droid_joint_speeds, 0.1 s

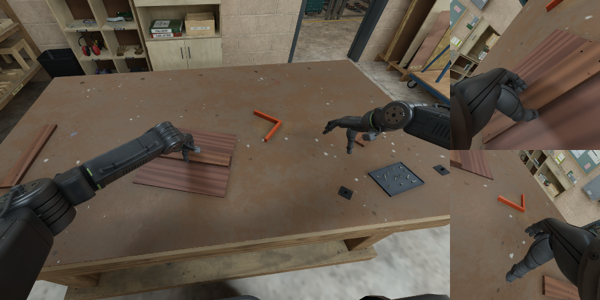R joints 90 75 -108 87 101 -35 -15, 542 -431 103, 0 0 -100, 94 35 0, 81, tips 13 -10 103, 18 89 104, 3 90 105, -11 90 102, -24 88 86. L joints 60 24 -77 78 36 -57 47, 618 62 21, 0 0 -100, -97 24 0, 46, tips 12 -9 105, 17 -67 105, 3 -68 105, -11 -69 102, -23 -63 92. Torso joints 681. Base. Camera 132 -11 587, 65 -8 -76, -12 -99 0

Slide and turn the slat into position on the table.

[0.00, 0.00, 0.00, 0.00, 0.00, 0.00, 0.00, 0.00, 0.000, 0.000, 0.000, 0.000, 0.000, 0.000, 0.000, 0.000, 0.000, 0.000, 0.000, 0.000, 0.000, 0.000, 0.000, -0.06, -0.01, 0.03, 0.13, -0.21, -0.23, 0.36, 0.61, 0.000, 0.000, 0.000, 0.000, 0.000, 0.000, 0.000, 0.000, 0.000, 0.000, 0.000, 0.000, 0.000, 0.000, 0.000, 0.000, 0.000, 0.000, 0.00]
